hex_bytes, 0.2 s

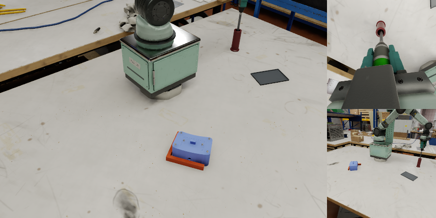R 380 560 1448, 0 100 1, 1 1 -100, 34. Camera 816, 0 65 76, 100 0 0

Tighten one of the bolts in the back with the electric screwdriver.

82C95467F800800800FFF
